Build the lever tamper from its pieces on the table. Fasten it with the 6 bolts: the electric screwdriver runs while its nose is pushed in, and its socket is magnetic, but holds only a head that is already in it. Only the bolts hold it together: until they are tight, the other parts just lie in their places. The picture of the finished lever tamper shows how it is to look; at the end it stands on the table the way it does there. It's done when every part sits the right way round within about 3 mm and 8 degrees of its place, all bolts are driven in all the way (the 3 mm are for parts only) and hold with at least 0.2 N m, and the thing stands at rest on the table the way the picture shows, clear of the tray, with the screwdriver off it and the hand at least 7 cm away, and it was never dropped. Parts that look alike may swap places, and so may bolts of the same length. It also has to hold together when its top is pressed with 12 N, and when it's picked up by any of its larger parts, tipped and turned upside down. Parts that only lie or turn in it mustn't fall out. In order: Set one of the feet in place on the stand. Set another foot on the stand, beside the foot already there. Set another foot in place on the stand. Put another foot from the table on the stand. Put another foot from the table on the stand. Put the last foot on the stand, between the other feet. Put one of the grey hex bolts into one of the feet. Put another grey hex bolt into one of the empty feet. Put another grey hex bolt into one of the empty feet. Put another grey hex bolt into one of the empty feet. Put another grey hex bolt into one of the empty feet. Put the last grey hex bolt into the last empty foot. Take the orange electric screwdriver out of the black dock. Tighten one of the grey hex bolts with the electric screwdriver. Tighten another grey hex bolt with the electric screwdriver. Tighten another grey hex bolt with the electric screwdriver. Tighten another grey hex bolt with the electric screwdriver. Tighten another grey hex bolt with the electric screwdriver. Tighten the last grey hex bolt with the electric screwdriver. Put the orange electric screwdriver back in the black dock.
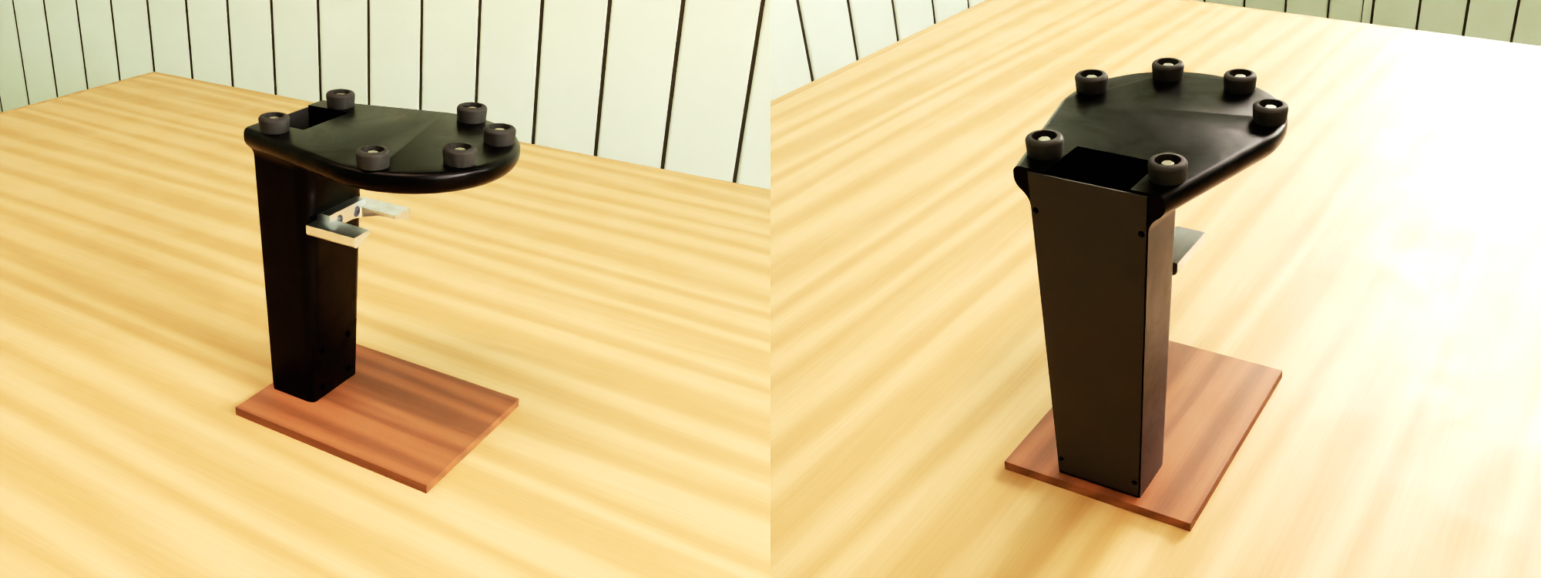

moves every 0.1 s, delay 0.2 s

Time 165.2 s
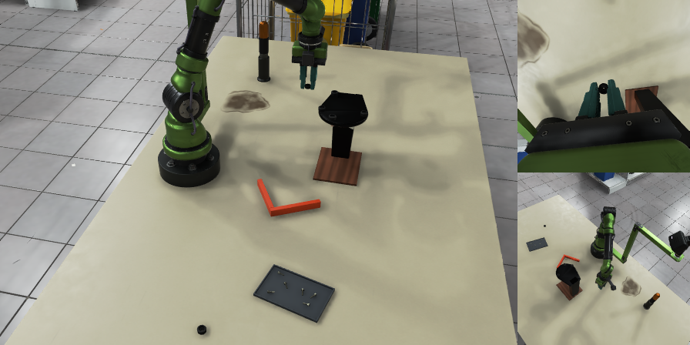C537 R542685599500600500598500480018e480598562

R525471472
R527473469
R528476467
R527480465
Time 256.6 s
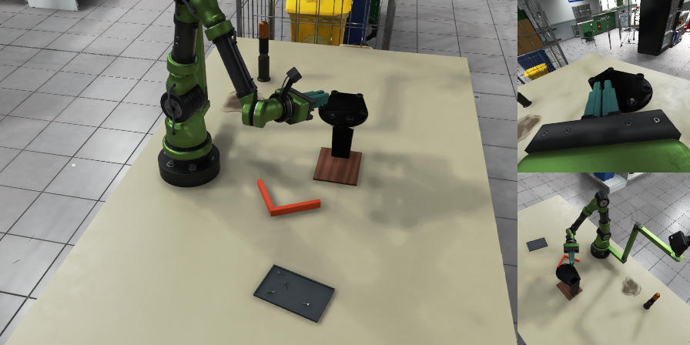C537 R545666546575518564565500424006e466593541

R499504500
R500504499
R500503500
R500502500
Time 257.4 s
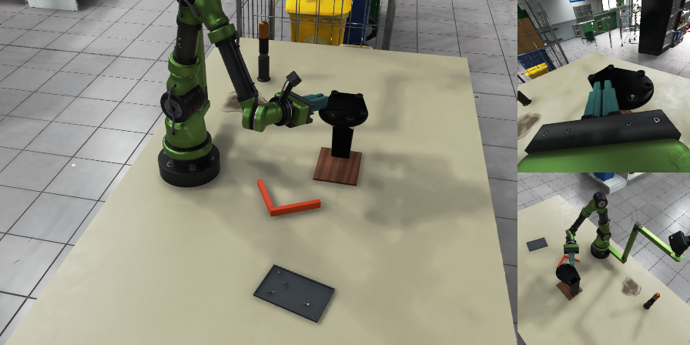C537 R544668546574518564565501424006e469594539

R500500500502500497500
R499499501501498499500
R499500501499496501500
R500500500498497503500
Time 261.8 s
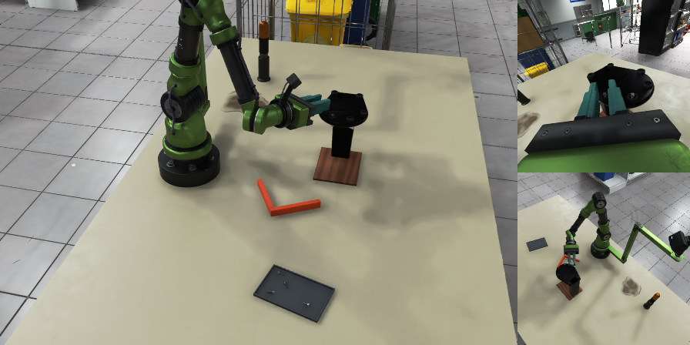C537 R545669546575518564565500424020e470594539

hold
hold
hold
hold
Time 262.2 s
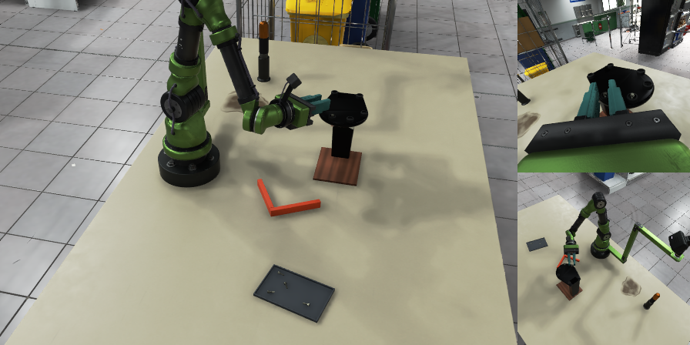C537 R545669546575518564565500424020e470594539

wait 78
R500498500
R500496500
R499491498500500501500
R499486495498501503500
R497486485495504507500
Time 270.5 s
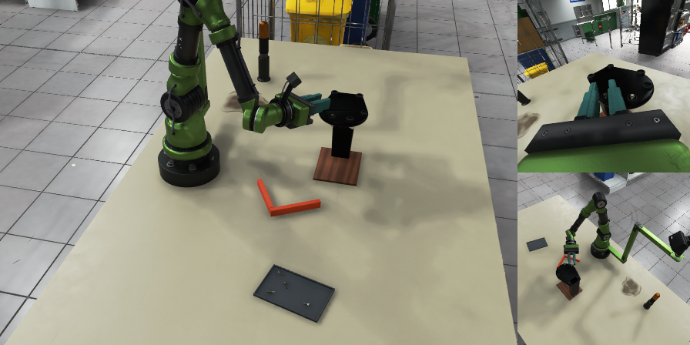C537 R545668546574518564565500424020e468594540

R495489475492508511500
R494494465490512515500
R494498459489514517504
R494504455490515518500
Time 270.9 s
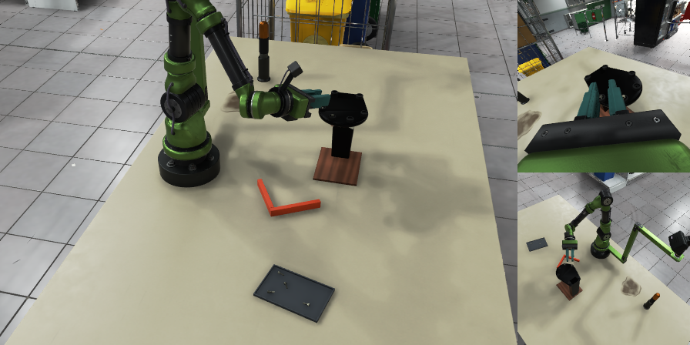C537 R543663538576533556559501419020e455592547

R494508454491516518500
R494512454492516517500
R495515455494515516500
R496517456496515515500
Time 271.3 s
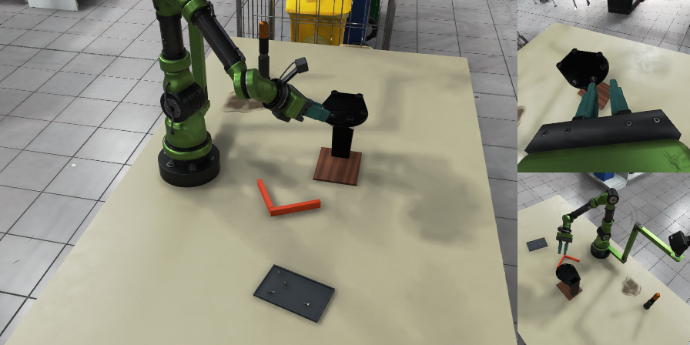C537 R541665518574560531539500408024e452592549

R497517457496514515500
R496517457497514515500
R495517456498513514503
R495518456499513513500
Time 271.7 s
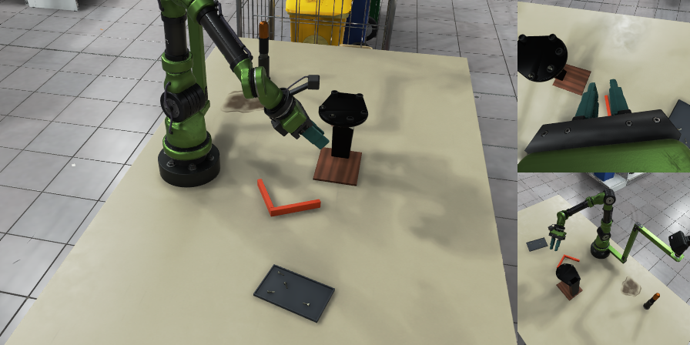C537 R539672499562577512518500402024e459592544

R496519458499512513500
R495521458500512513500
R494524457500512512495
R493524458501511512500
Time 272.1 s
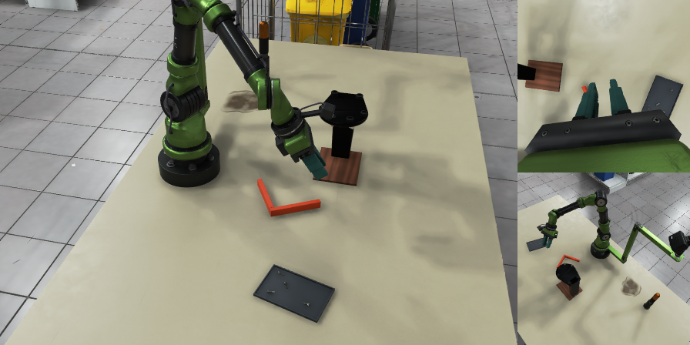C537 R538680480547588500500500400027e471595534

R494522461501511511500
R494523461501511511505
R495526461502510511500
R495528461502510510500
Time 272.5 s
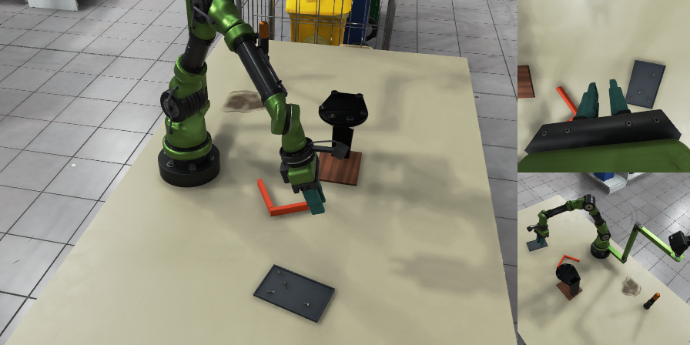C537 R535690462530595495483500402022e484602523

R494528460502510509500
R494528462503510508500
R494529465503509508500
R494528468502508507500
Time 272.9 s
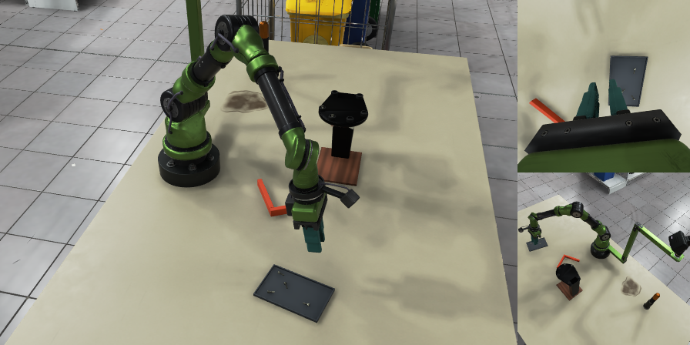C537 R533702445514599496468500405022e496616510

R496525472502507506500
R497521478502506505500
R498518483501505503500
R500512488501503502500
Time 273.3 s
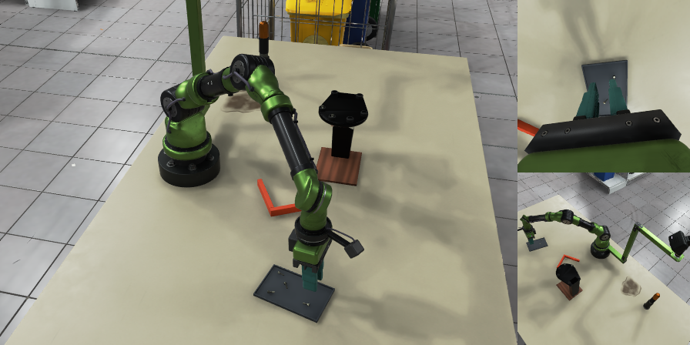C537 R531714432503600499457500410022e501632499

R500507492501502501500
R500503496500501501500
hold
hold
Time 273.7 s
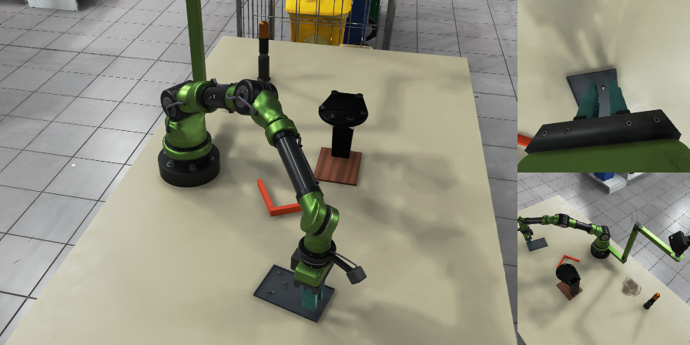C537 R531719427500600501453501412022e502639495

hold
R500500500
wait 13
R500501500500500500503
R501502500
R501503501500500500494
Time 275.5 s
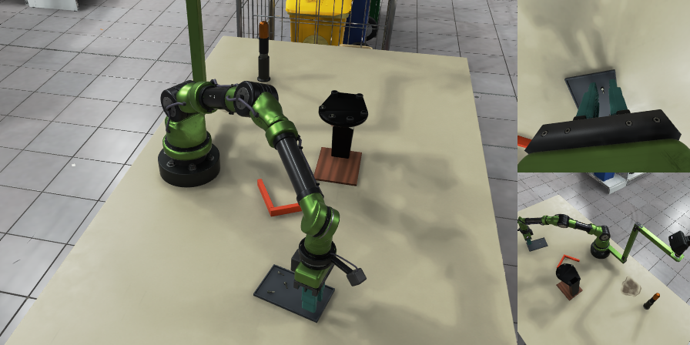C537 R531719427499600500453500412022e502639495

R502504501
R502506501500500500493
R501507501500500500493
R500506501
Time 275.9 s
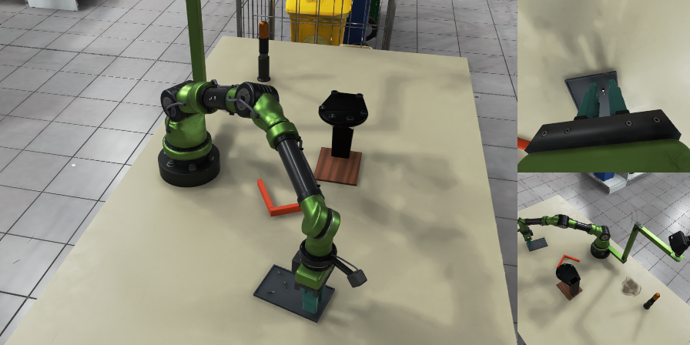C537 R531721427499600500453500412015e502640495

R501505501
R501504500
R500502500
R499501500
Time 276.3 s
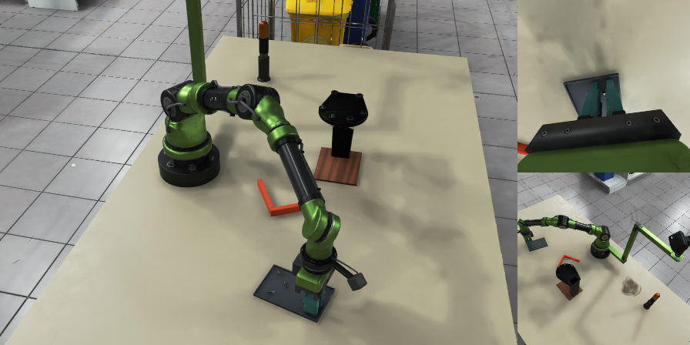C537 R532723427499600500453500412014e503641495

hold
hold
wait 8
R500500500
hold
